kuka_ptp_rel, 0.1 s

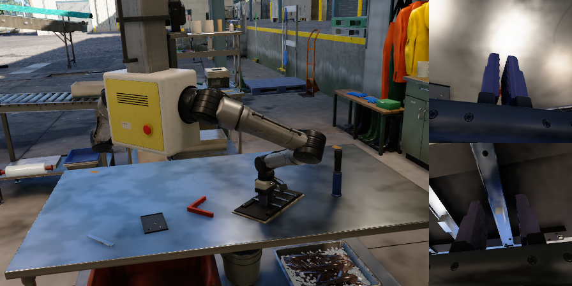R joints 53 50 -97 107 55 -65 160, 383 -249 35, -1 0 -100, -100 7 1, 36. L joints 14 48 -35 130 49 -104 113, 340 259 159, 0 0 -100, 86 -50 0, 8. Torso joints 424. Base. Camera -1002 -1046 819, 76 58 -31, 60 -80 -5

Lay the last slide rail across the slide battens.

R: PTP_REL {A1 0.09, A2 0.13, A3 0.06, A4 0.24, A5 0.06, A6 -0.16, A7 0.03}
L: GRIP(8.8)
